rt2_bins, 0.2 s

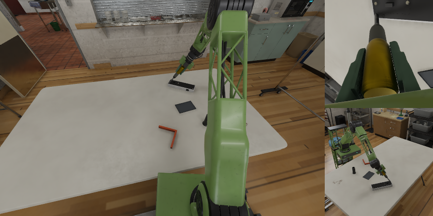R 956 93 166, 3 51 -86, -17 -84 -51, 34. Base. Head 2 48. Camera 19 197 747, 67 2 -74, 3 -100 0

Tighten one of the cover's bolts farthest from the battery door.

0 127 126 132 130 127 128 194 128 128 128 128 128
